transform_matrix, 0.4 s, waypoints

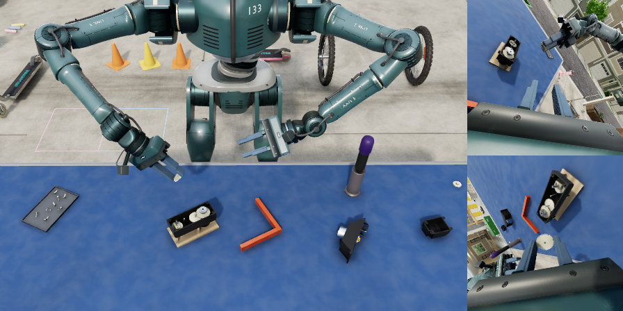R 459 -161 161, 13 67 -73, -18 -71 -68, 33. L 379 32 182, 12 -93 -34, -76 -31 57, 29. Base. Camera 1232 11 1035, -69 -1 -72, 0 100 -1
right matrix: 0.975 -0.178 0.130 0.459 -0.218 -0.709 0.671 -0.161 -0.027 -0.683 -0.730 0.161; gripper: 0.033
left matrix: 0.639 -0.760 0.122 0.379 -0.187 -0.307 -0.933 0.032 0.746 0.573 -0.339 0.182; gripper: 0.029
base: 0.000 0.000 0.000

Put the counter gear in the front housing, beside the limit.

right matrix: 0.858 -0.502 0.111 0.514 -0.507 -0.791 0.343 -0.138 -0.084 -0.351 -0.933 0.141; gripper: 0.030
left matrix: 0.639 -0.759 0.122 0.379 -0.187 -0.307 -0.933 0.032 0.746 0.574 -0.339 0.182
